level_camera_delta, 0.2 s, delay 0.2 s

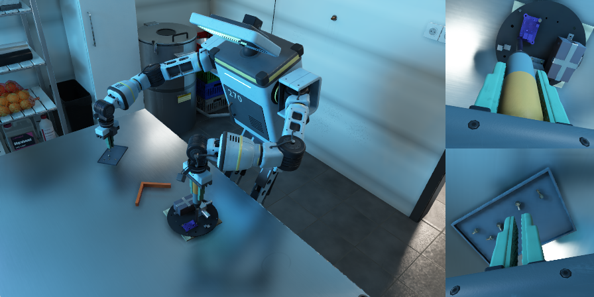R -499 1068 1418, 0 100 0, 46 0 89, 7. L -47 919 947, 0 100 0, -64 0 77, 34. Base. Camera 1113, 3 60 80, 100 -5 0

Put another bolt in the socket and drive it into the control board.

R500500500500500500502 L500508500500500500466 B500500500
